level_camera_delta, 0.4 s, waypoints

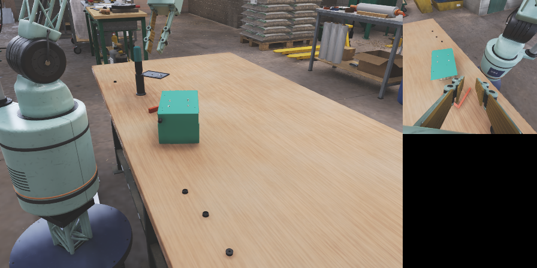R -185 273 1276, -19 78 -60, -94 2 33, 38. Base. Camera 538, 0 46 89, 100 0 0

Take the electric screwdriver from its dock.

R450471577539515486512 B500500500
